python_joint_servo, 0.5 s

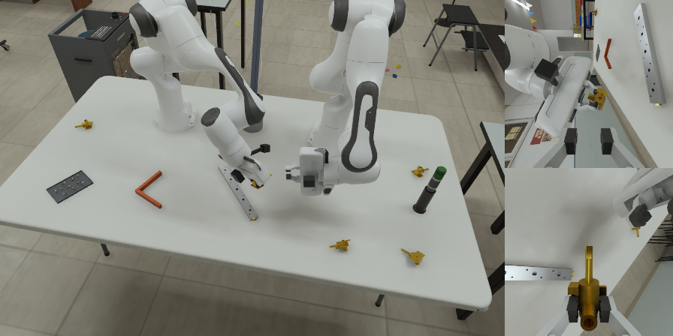R joints 24 22 23 122 40 19 47, 499 103 181, 4 51 -86, 61 67 43, 22. L joints 1 7 -8 149 88 84 -67, 467 211 209, 12 -98 -13, -1 13 -99, 26. Camera 1295 226 1075, -69 -12 -72, -19 98 2
right.servo_j([0.415, 0.386, 0.407, 2.121, 0.690, 0.324, 0.813])
right.gripper.move(0.022)
left.servo_j([0.022, 0.129, -0.138, 2.607, 1.529, 1.458, -1.171])
left.gripper.move(0.026)

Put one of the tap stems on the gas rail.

right.servo_j([0.604, 0.617, 0.152, 1.929, 0.408, 0.602, 1.296])
right.gripper.move(0.000)
left.servo_j([0.062, -0.043, -0.121, 2.602, 1.240, 1.031, -0.888])
